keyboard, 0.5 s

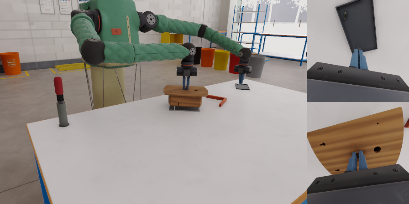R 188 360 1229, 1 100 0, 100 -1 -10, 8. L 655 425 1613, 0 100 1, 73 1 -69, 2. Camera 477, 0 34 94, 100 -1 0

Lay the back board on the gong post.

R> a1 r3 w1 x7 L> x2
